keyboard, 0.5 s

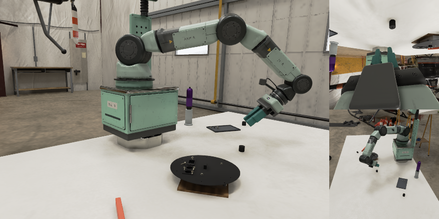R 335 213 911, -73 68 8, 2 14 -99, 21. Camera 1091, 0 19 98, 100 -2 0

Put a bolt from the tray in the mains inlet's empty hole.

> d6 f6 w55 k1 q20 l3
